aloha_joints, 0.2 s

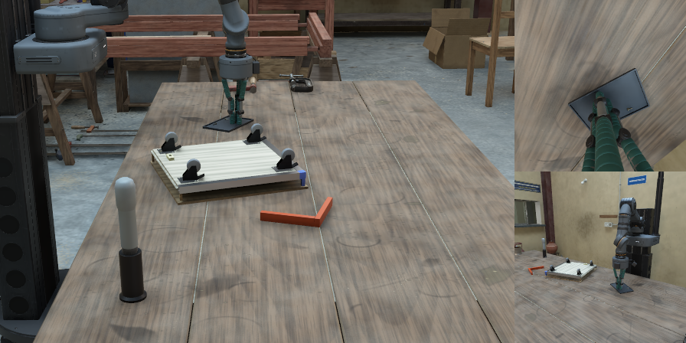R joints -40 28 59 104 -5 20 22, 538 174 16, -1 0 -100, -27 -96 0, 10. Torso joints 787. Base. Camera 608 -2133 649, 0 94 -33, 100 0 -1
[-0.698, 0.495, 1.024, 1.819, -0.083, 0.344, 0.379, 0.07, 0.787, 0.000, 0.000, 0.000]

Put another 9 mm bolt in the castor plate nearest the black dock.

[-0.698, 0.495, 1.021, 1.820, -0.083, 0.346, 0.378, 0.06, 0.787, 0.000, 0.000, 0.000]
